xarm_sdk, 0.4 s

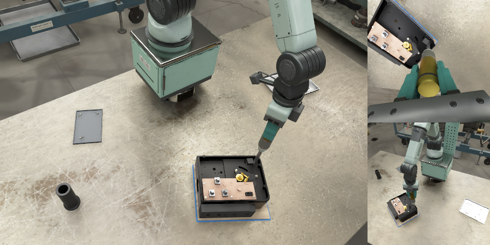R 471 -5 239, 7 2 -100, -35 94 -1, 33. Camera 662 -489 829, -46 40 -80, 57 82 8
arm.set_servo_cartesian([471.3, -5.5, 238.9, -179.7, 4.2, -159.6])
arm.set_gripper_position(300)

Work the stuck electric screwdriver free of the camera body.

arm.set_servo_cartesian([471.7, -9.4, 229.9, -181.6, 3.2, -160.0])
arm.set_gripper_position(0)
